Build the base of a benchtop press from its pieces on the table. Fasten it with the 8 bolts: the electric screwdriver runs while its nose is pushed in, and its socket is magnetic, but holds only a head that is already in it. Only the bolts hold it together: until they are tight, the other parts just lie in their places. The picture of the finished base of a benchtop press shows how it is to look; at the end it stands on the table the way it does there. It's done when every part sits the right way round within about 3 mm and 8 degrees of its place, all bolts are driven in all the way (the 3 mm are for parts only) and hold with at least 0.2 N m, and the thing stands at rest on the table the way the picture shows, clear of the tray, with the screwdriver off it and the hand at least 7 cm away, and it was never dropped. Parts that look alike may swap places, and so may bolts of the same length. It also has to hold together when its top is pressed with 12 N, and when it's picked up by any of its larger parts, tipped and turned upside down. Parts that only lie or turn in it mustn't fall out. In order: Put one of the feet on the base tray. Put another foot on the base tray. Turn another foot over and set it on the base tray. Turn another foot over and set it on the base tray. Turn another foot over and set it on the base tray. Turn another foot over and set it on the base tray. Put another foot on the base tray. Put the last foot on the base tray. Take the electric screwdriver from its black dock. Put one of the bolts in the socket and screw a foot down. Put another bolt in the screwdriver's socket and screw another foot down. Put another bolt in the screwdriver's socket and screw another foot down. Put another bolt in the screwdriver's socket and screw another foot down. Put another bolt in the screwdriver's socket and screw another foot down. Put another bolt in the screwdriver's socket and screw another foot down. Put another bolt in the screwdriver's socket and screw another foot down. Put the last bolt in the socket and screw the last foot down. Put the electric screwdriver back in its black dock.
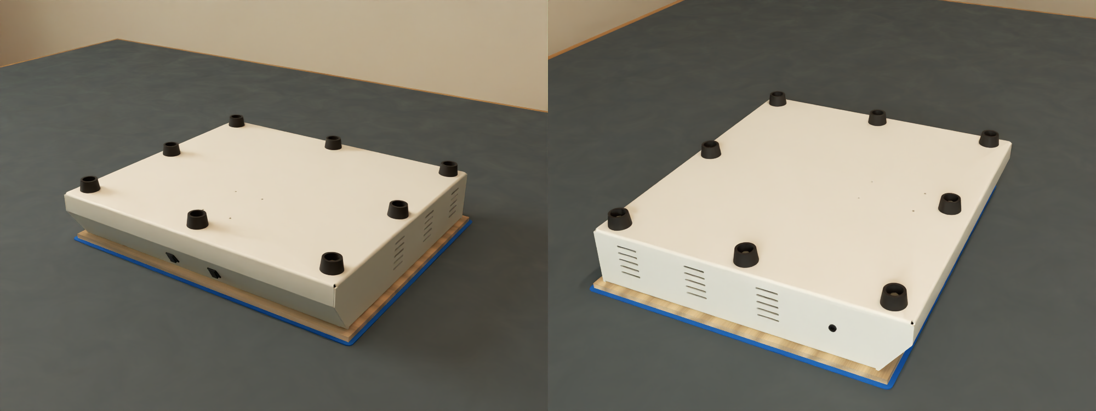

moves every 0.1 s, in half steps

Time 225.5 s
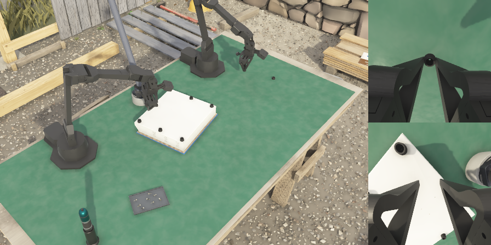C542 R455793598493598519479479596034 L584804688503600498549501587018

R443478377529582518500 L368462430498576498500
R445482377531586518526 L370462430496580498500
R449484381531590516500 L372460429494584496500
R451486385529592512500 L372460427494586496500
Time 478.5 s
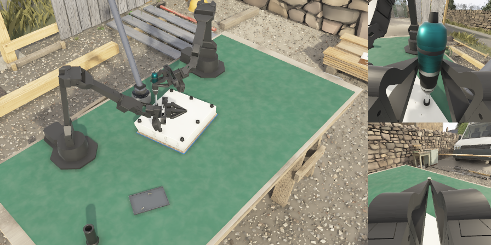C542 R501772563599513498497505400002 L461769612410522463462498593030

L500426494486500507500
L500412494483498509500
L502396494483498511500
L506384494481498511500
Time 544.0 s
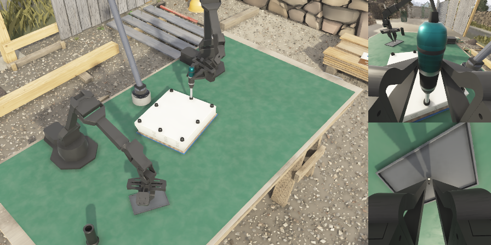C542 R462816477504600498599496489010 L506770624426522437435498576030

hold
R498502492
hold
hold
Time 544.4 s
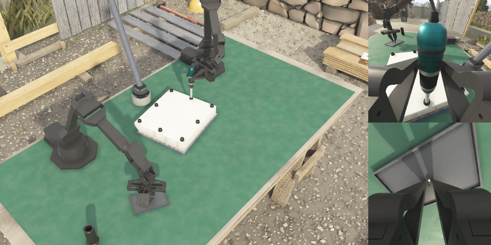C542 R462817477503600498599496489010 L506770624426522437435498576030

hold
R498492494498502498497
hold
hold
R496492494498502498497
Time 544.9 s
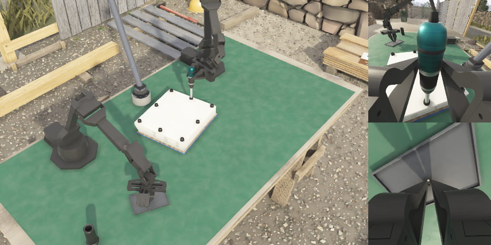C542 R462817477504600498599496489002 L506770624426522437435498576030

hold
hold
hold
hold
R496492494500502498505
hold
hold
R496492494498500500500
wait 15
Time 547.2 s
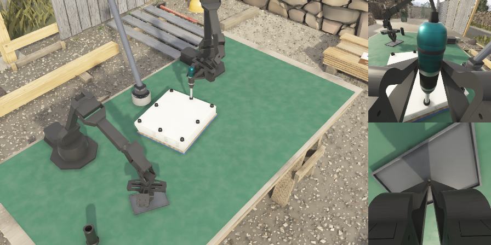C542 R462817477504600498599496489002 L506770624426522437435498576030

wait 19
R500480492498500498500 L496508504
R507462490496502494500 L496500500500502498500
R510442493497502490500 L498492498498500498500
R514422497499504484500 L502482496496500500500
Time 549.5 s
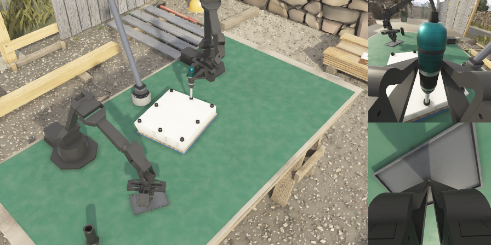C542 R462817478503600499599496488002 L506770624426522437435498576030

R519402513505508476500 L502470494494498500500
R522394535514512471500 L502462492492498502500
R528390564522512463500 L502454492490498501500
R537394592528510458500 L503446490486498501500
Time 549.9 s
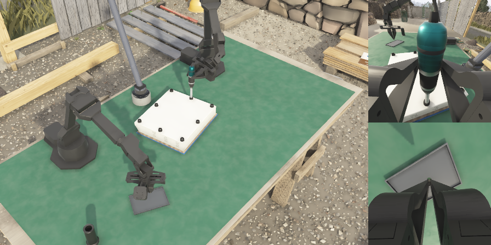C542 R465806483515599506598486483002 L506769624426522436434497575030

R544398611531508456500 L504430492
R549404623531508454500 L504416492484498503500
R550410633533508454500 L507406490484498501500
R550416637533508454500 L512398493484496501500
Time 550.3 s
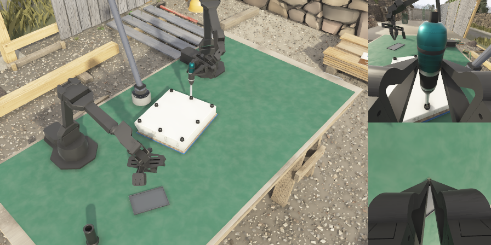C542 R471794500536590523592470474002 L506762623426520436434498575030

R546420635533508456500 L516384493482496499500
R544424635532508460500 L522368495480494499500
R544426637534506462500 L522352493480494499500
R544430637536506464500 L522340493480494497500
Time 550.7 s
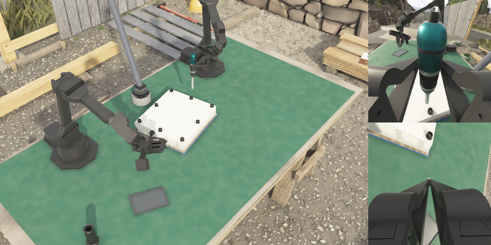C542 R478786521554576537583459463002 L508748622427517434433501574030

R542432639536506466500 L513338489482498497500
R542436639538506470500 L501346484486502497500
R542442639537504476500 L487372481492504498500
R544452639539502480500 L475404481500506500500
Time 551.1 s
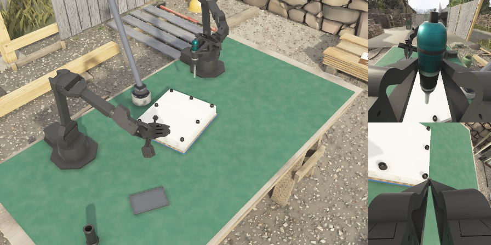C542 R485779542565558549576457451002 L510729619428516433432504573030

R544452637541502482500 L467452482506508502500
R548446639541502482500 L469496486510506503500
R548450639541502486500 L476514491508504502500
R546454639541500490500 L484510495
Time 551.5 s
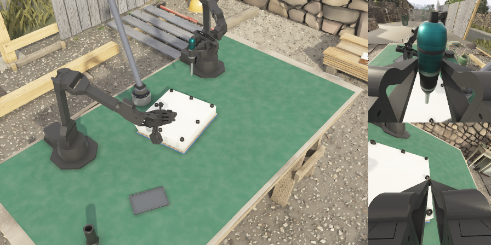C542 R492773564569541559572462442002 L506727617426520436435499576030

R544456641543500492500 L490504497
R546454639542500494500
R548454641540500496500
R548456641540502498500
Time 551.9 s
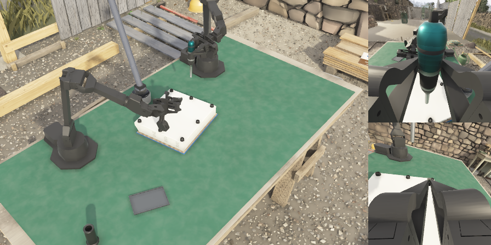C542 R498770586570527567572476435002 L505730616426521437435498576030

R548460641540502498500
R544466639540504502500
R541476629538504504500
R536486614534504506500
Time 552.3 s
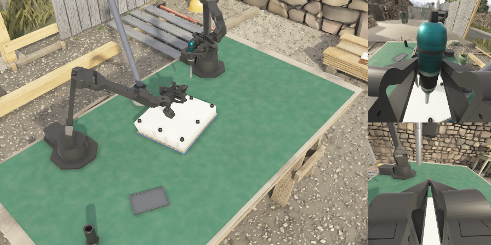C542 R504768607570515570571492430002 L505730616426521437435498576030

R529492592528504506500
R520492563520504503500
R514486537
R511480519508502498500
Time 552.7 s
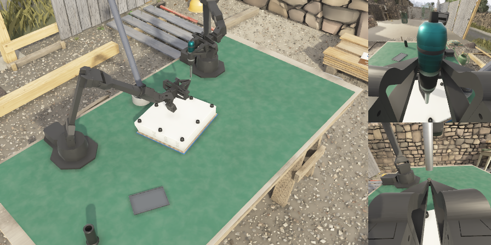C542 R507771619571511570570503429002 L505730616426521437435498576030

hold
hold
hold
hold
R504474506
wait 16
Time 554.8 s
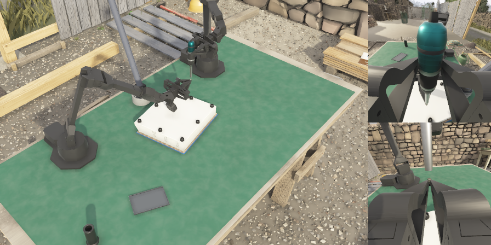C542 R508771619571511570570504428002 L505730616426521437435498576030

hold
R502470502 L494486502
R500468500 L494490502
L494498502
L494502502
R502466498504500492500 L494504502
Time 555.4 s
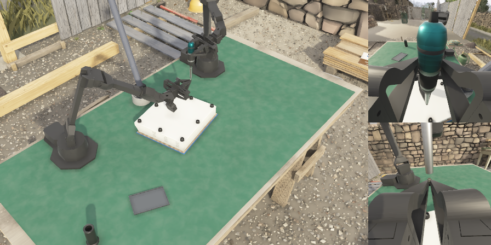C542 R508771619571511570570504428002 L505732616426521437435498576030

L494500502
L496496502
R502466498 L496492502
R502458500504500492500 L498498500496500500500
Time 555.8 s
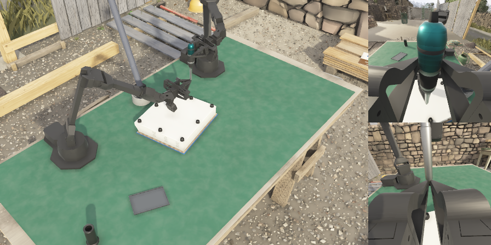C542 R508771619571511570570504428002 L505733617425521437435498576030

R502450500505500490500 L498508498498500500500
R502442502507500488500 L500518498504500498500
R502436504 L500526498508500498500
R500432504509500486500 L500528498
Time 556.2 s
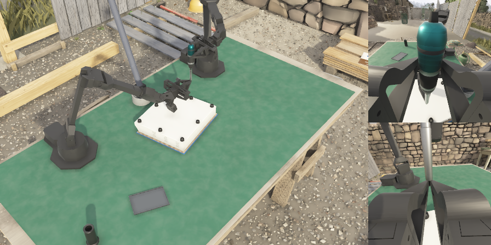C542 R508771619571512570570504428002 L505734616426521437435498576030

L498524500506502496500
R500440502509500488500 L498504500500502498500
R500448502507500490500 L498488502496500500500
R500448502507500490505 L498486502
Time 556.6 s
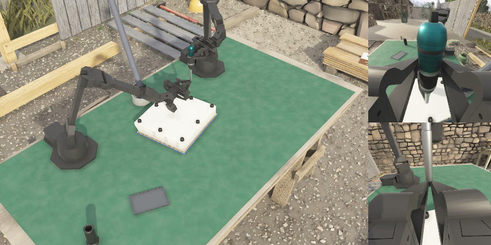C542 R508772619571512569570504428003 L505735616426521437435497576030

R502446502
hold
hold
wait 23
R502446502507500488515 L498490502
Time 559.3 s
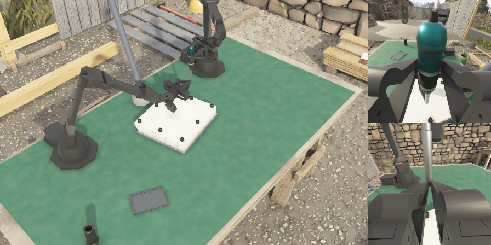C542 R508772619571512569569504428002 L505735616426521437435497576030

R502448502507500490500
R500454500505500490500 L498492502498500502500
R498462500502500492500
R496464496 L496488500498500504500
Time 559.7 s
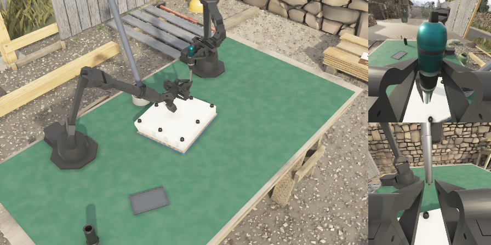C542 R508771619571512569569504428017 L505736616426522437435497576030

R491460487 L494486500
R483460479 L494480500
R474458466503500490500 L494472500494500504500
R465456454501500488500 L494460502492502504500
